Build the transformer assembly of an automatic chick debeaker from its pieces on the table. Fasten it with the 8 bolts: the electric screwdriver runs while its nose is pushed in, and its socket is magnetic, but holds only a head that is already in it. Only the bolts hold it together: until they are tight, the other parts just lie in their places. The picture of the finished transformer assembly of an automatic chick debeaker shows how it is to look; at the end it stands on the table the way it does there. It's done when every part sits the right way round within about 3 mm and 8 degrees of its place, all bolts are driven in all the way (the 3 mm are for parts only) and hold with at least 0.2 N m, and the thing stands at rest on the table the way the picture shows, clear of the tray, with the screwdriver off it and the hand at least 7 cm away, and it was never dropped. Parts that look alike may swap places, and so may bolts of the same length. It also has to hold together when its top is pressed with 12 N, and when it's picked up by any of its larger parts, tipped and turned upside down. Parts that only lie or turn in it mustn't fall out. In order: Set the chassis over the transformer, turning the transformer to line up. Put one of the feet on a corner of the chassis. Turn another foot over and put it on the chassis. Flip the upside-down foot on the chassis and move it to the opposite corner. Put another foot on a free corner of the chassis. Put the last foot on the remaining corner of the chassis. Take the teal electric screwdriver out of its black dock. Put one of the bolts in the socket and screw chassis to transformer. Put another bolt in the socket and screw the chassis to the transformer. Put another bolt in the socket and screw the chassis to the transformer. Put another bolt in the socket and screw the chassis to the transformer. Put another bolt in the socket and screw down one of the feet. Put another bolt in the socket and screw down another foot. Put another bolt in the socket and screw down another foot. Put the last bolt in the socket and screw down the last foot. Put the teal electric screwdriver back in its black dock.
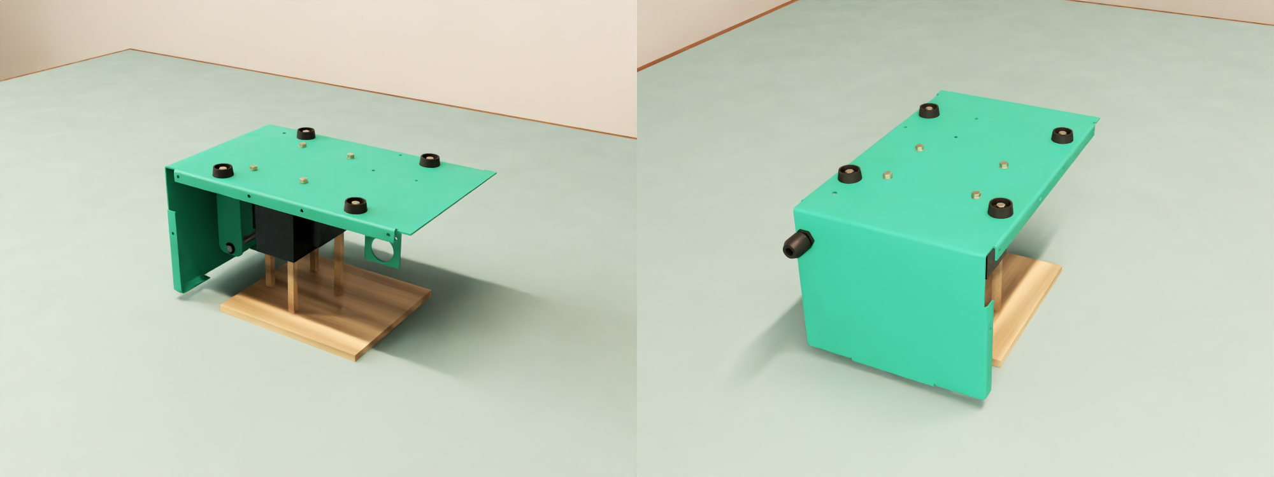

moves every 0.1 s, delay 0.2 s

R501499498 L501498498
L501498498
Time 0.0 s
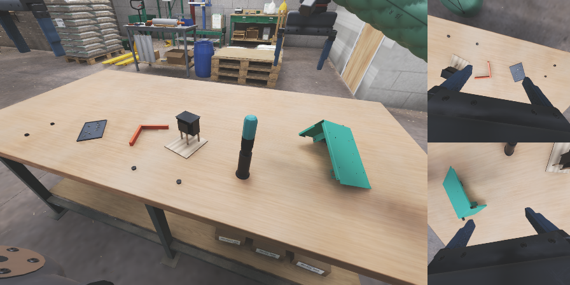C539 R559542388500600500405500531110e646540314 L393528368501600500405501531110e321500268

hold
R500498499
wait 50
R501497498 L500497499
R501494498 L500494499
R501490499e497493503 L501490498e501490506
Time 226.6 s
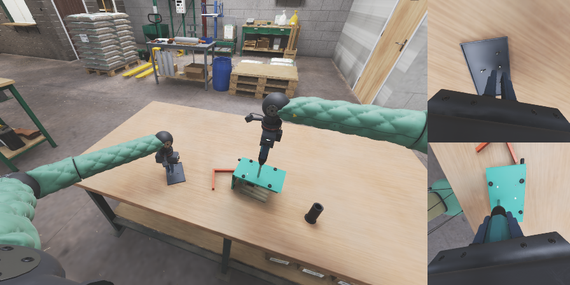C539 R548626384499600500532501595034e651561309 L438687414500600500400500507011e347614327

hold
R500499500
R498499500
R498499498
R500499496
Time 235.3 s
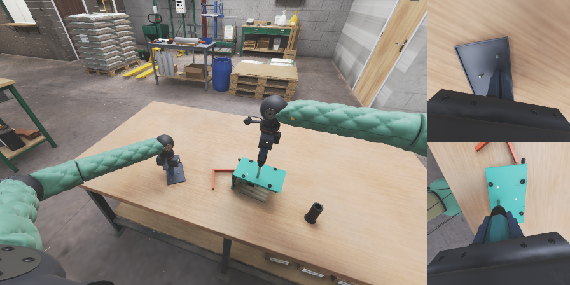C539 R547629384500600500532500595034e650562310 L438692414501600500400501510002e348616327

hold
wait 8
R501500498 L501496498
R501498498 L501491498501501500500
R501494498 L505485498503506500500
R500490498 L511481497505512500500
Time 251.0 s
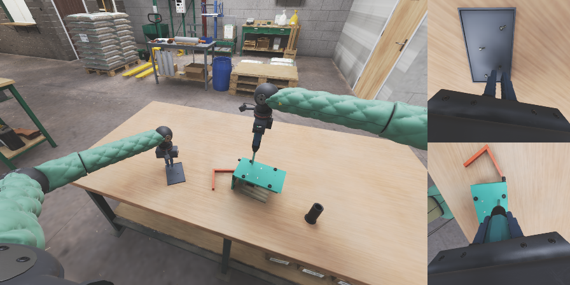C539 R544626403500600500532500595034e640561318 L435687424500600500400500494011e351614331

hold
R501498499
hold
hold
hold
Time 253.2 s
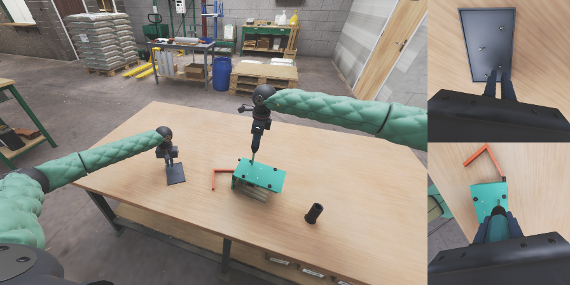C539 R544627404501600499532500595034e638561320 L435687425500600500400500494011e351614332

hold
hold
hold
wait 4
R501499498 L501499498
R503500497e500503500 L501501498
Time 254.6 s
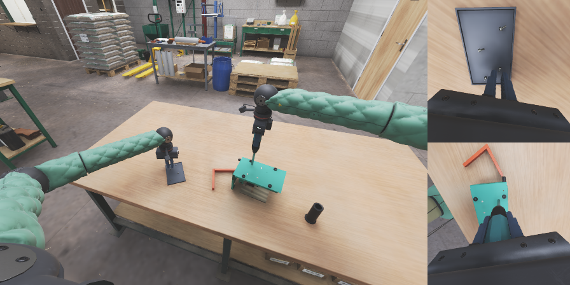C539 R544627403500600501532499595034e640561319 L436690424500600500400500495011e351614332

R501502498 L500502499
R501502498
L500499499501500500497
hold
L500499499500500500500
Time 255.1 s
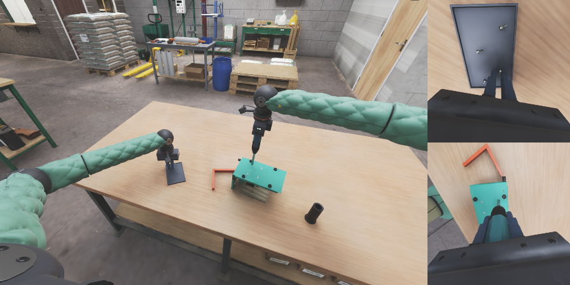C539 R544628403500600501532499595034e640561319 L436692424500600500400500496011e352615332

L500499499500500500497
hold
hold
hold
R500502498
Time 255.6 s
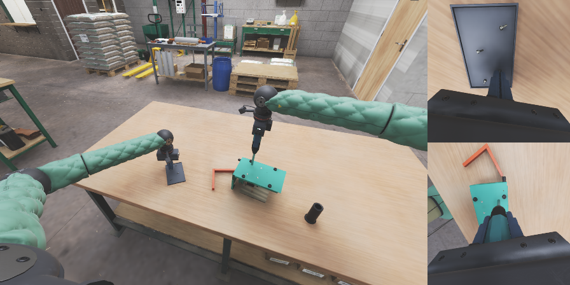C539 R544628403500600501532499595034e640561319 L436692424500600500400500496002e351615332

hold
hold
hold
R501502498
hold
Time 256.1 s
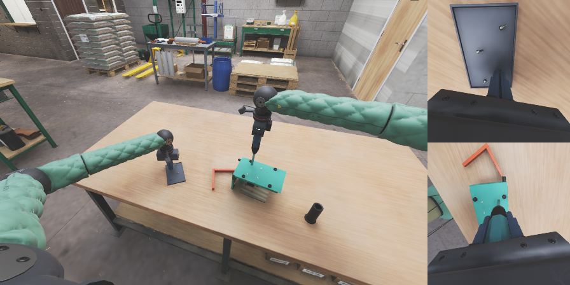C539 R544628403500600501532499595034e640561319 L436692425500600500400500496002e351615332

hold
hold
hold
R500502499
hold
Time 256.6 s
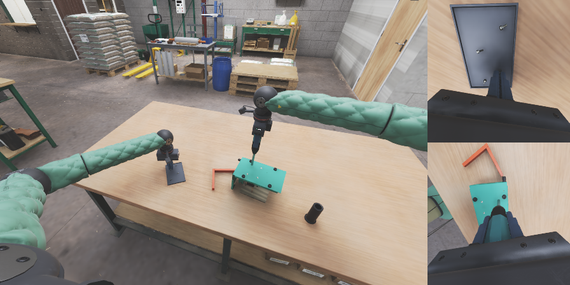C539 R544629403500600501532499595034e640561319 L436692425500600500400500496002e351615332

hold
R501502498
hold
hold
hold
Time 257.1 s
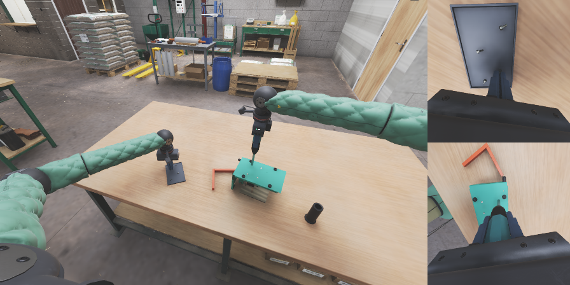C539 R544629403500600501532500595034e640561319 L436692425500600500400500496002e351615332

hold
hold
hold
hold
hold
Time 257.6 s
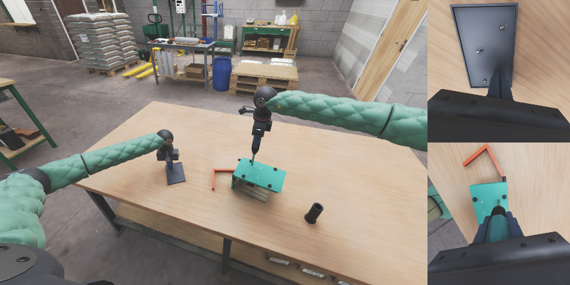C539 R544629403500600500532500595034e640561319 L436692425500600500400500496002e351615332

hold
hold
hold
hold
hold
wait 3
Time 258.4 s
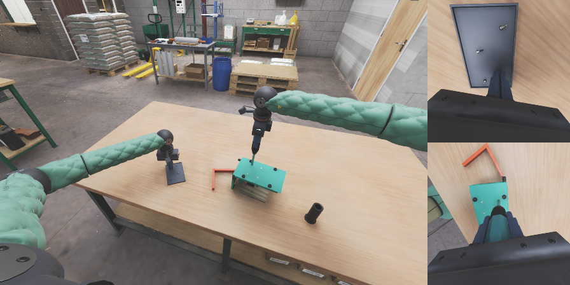C539 R544629403500600501532500595034e640561319 L436692425500600500400500496002e351615332

hold
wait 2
L500498499
R501500498 L500494499
R501498498 L502488498501502500500
R500493498 L507482497503508500500
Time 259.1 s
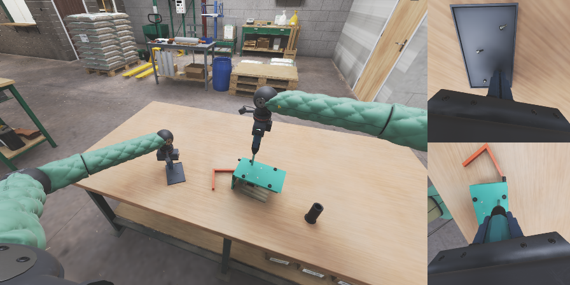C539 R544629403500600500532500595034e640561319 L436692424500600500400500496002e351614332

R500488498 L514480494506515500500
R498482497 L523482491510525499500
R495478496 L531484488513534499500
R488480494 L535486487515539501500
R481484493 L536487486517541503500
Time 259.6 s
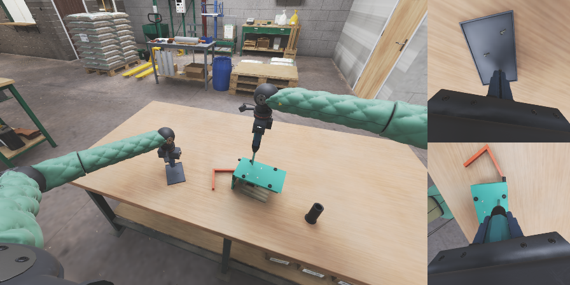C539 R544624402500600500532500595034e639559319 L443684422502599511403500524002e348611330

R475488492 L536488485518540505500
R473491491 L537488485519540507500e503499505
R474492490 L536488486519538510500
R477492490 L536487486520537512500
R483492492500499501500 L538487486521537514500
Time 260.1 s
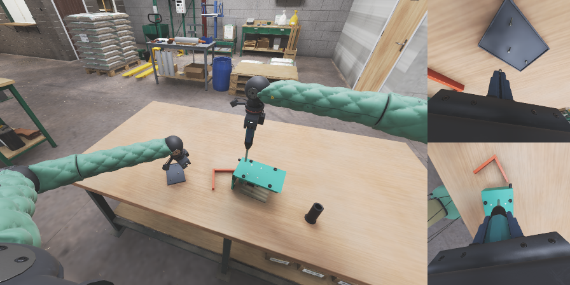C539 R532618399500600500532500595034e633556323 L462678415511592537445475580002e348609331

R489494494 L538487486522536515500
L539488484522534517500
L538488484523532519500
L538487485524530521500e521506516
L538487484524529523500
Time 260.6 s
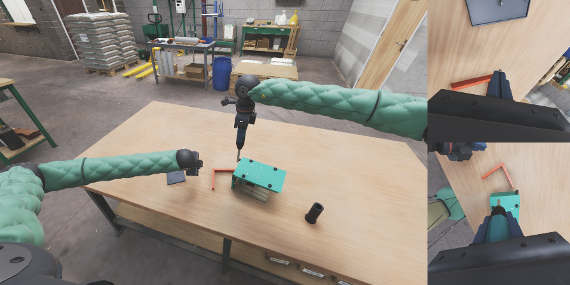C539 R525616397499600500532500595034e631556325 L481672408519577561514437576002e353611336

L537486485524527525500
L536486484525525526500
L537485484526524527500
L537485483527522529500
L536485483527519530500e535502524
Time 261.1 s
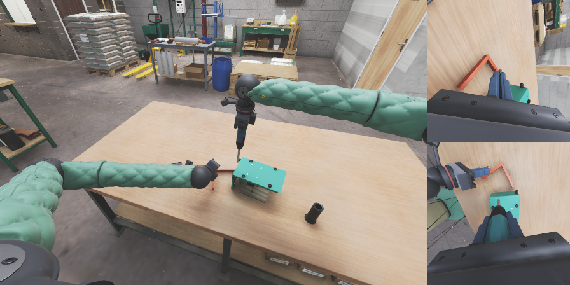C539 R525616397499600500532500595034e630556325 L501665401525555579573435522002e365614345

L536485484526517530500
L534486488524514528500
L530488492522511525500
L522491499516507517500
L514495506508504509500
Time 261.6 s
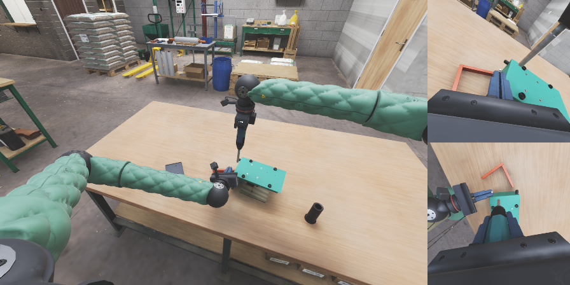C539 R525616397499600500532500595034e630556325 L519658394530530591595484474002e382614356

L508497508503502504500
L504497506
hold
hold
hold
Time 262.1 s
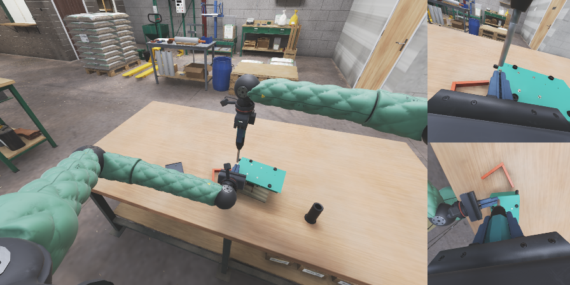C539 R525616397499600500532500595034e630556325 L525656397531523592595500468002e386613359

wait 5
L500497499
L500495499501499500500e504496503
L501492500
L502491500
L501491499
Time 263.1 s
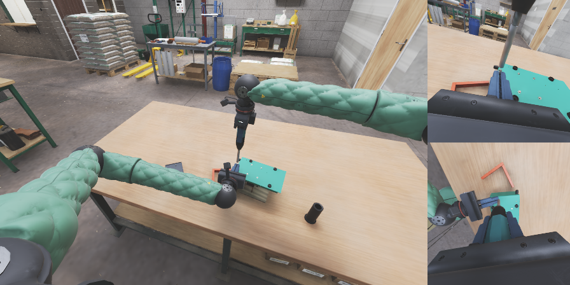C539 R525617397499600500532500595034e630556325 L525656397531523592595500468002e387612359

L500491499
L500492499
L501494499
L501495499502500500500
L501495499504500499500
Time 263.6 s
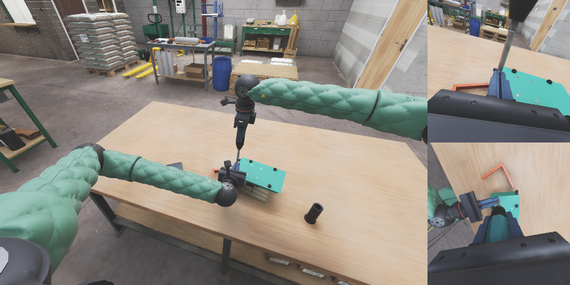C539 R525616397499600500532500595034e630555325 L525653397531524592595500468002e386612360

L501496500509500497500
R500501498500500500500 L501496500513500495500
L501496499514500495500
L501496499511500496500
L501497499507500498500
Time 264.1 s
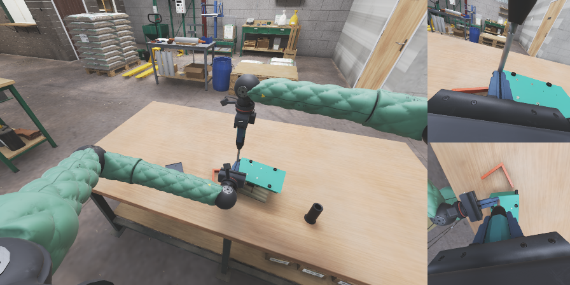C539 R525616397499600500532500595034e630555325 L525653398531510594595500469002e387615358

hold
L501497498501500500500
hold
L500499499
L500500499
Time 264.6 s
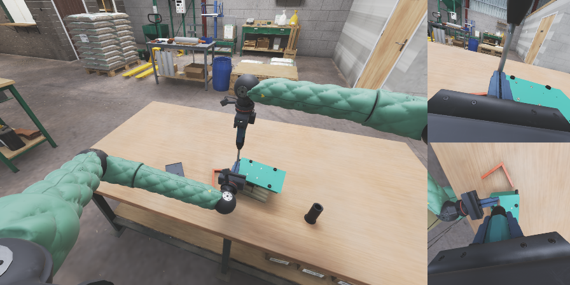C539 R525616397500600500532500595034e630555325 L525653397531502595595500469002e388616358

L500501499
L501502499
hold
hold
L500499498
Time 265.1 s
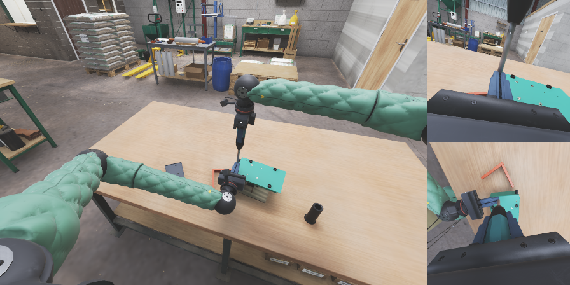C539 R525617397500600500532500595034e630556325 L525654398532502595595500468002e388617358

hold
hold
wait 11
L501499499500500500509
hold
hold
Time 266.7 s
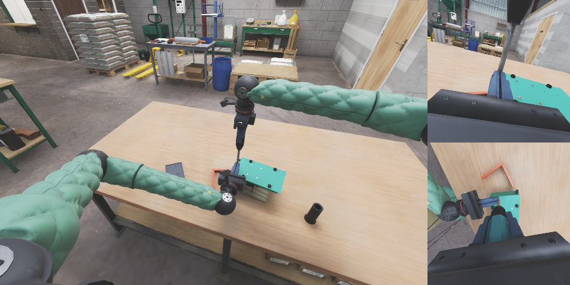C539 R525617397500600500532500595034e630556325 L525654397531502595595500469002e388617358

hold
L500499498
L499499495
L497500491500500501500
L491502489498500502500e495497500
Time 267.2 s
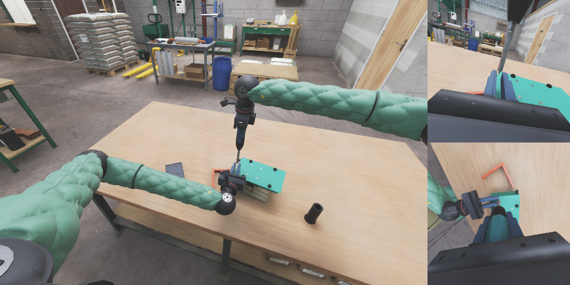C539 R525617397499600500532500595034e630556325 L525654397531502595595500469011e387618357

L484505489494500504500
R501496498 L475509496489501508500
L466513504484501512500
R503497498 L460515511480502514500
R508498497 L456516513478503515500e464459495
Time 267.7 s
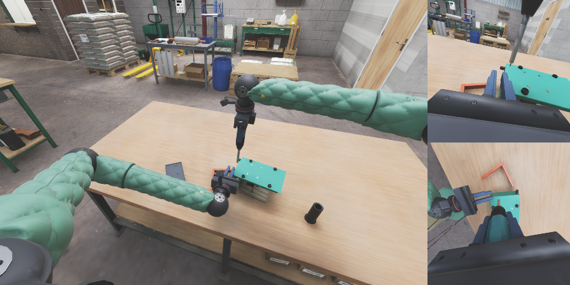C539 R525616397499600500532500595034e630556325 L514658395531520593594506467011e377611355

R517499497 L455517514478503516500
R526501497 L455516514477504516500
R532503496 L455516514477505515500
R534503495 L456515512477505514500
R535503495 L457515510477505514500
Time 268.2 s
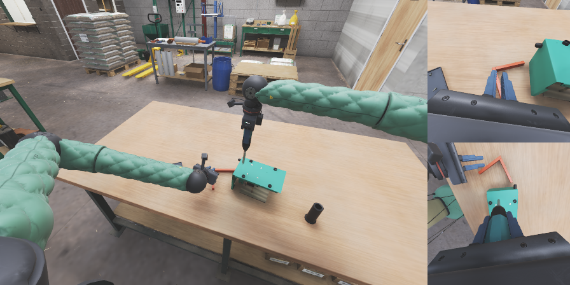C539 R535618396499600500532500595034e638557320 L490668403525562574589516457011e359590350

R536502496e518503486 L456514510476506514500
R536502496 L455515510476507513500
R535502495 L455514510476507512500
R532502494 L455514510476507512500e503481506
R529502495 L457513509476507511500
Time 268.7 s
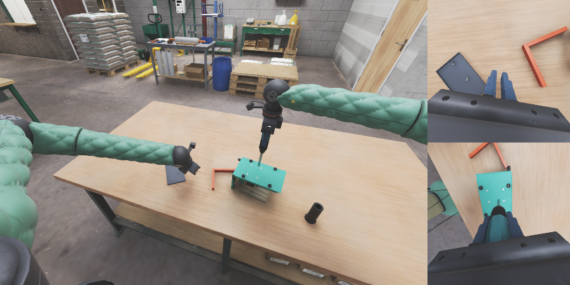C539 R553620394499600500532500595034e649557310 L466677409513591538579514440011e350574347

R524502497 L461512508478507509500
R521502497 L464512507481506508500
R518500497 L476511505487504506500
R517499496 L487510501493502504500
R515499497 L495506499497501502500
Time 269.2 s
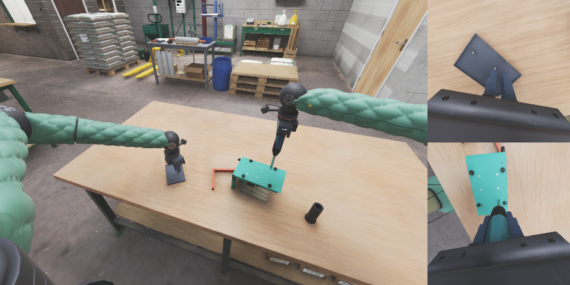C539 R566622393499600500532500595034e656559303 L447684413501600503570501429011e351570349

R510499498
L500498499
hold
hold
L500499499
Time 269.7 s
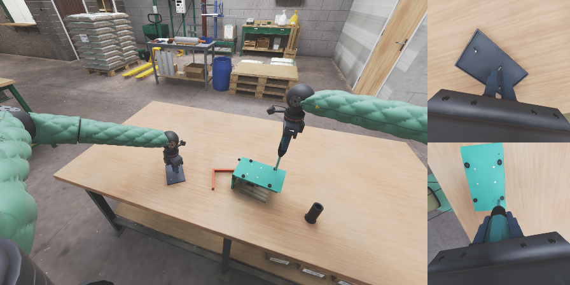C539 R570623393499600500532500595034e658559301 L445686414500600500569500428011e352571350

hold
hold
R501497498
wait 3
R501498500
R502498503
R503498505e493500508
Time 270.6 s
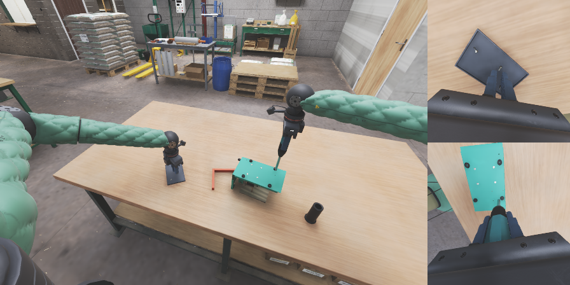C539 R570623393499600500532500595034e658559301 L445686414500600500569500428011e352571350

R503499506 Le508500506
R502500504
R501501501
R501504499
R501502499
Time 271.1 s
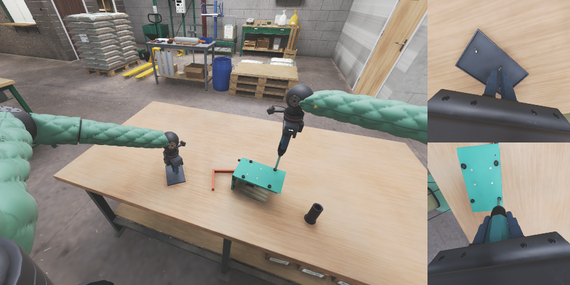C539 R571626396499600500532500595034e657559302 L445688413500600500569500428011e353572350

R500501499
hold
hold
hold
hold
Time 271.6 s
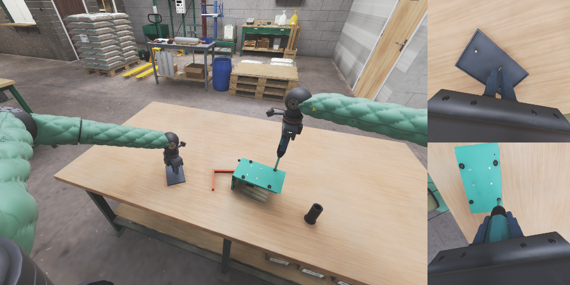C539 R571627396499600500532500595034e657560302 L445688413500600500569500428011e353572350

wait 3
R500498499
R501499499
R503499499
R501499500
R499499501
R498499498
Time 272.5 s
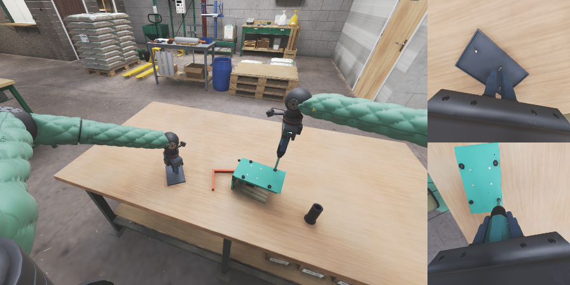C539 R571628396499600500532501595034e657560302 L445688413500600500569500428011e353572350

R500499496
R503499497
R504499500
R501499500
R497499499
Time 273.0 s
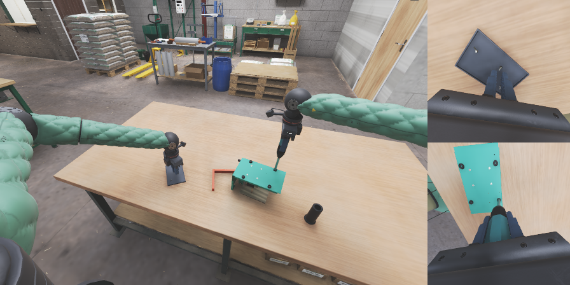C539 R571628396499600500532500595034e658561302 L445688414500600500569500428011e353572350

R496499499
hold
R499498499
hold
hold
